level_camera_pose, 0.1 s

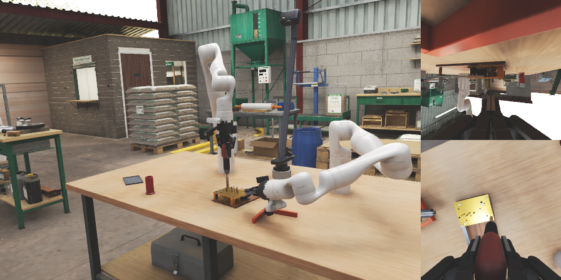R 56 324 1485, -1 100 -1, -51 1 86, 35. L 138 451 1295, -48 29 83, -86 0 -51, 0. Camera 1297, -1 18 98, 100 5 0
R514581621499600499449501586035 L535613574452529583414500449000

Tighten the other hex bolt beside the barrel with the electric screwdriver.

R514583622499600499449501586026
